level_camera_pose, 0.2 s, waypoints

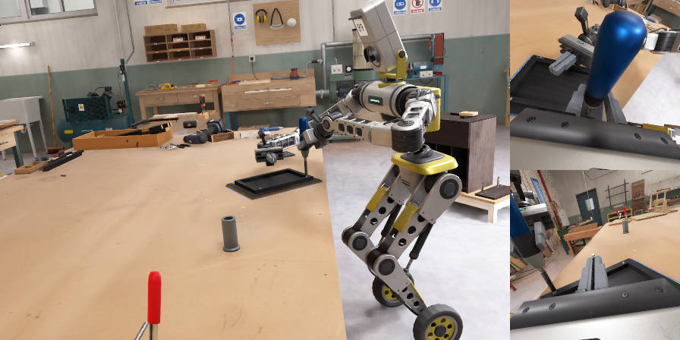R 36 421 1700, 14 0 -99, -99 0 -14, 2. L 160 373 1683, -42 52 74, 87 0 49, 34. Base. Camera 521, -2 26 97, 100 8 0
R509605675514500401401500486002 L540593671458552574587500549034 B500500500

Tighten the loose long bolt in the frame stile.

R509605675514500401401500486004 L540593671458552574587500549024
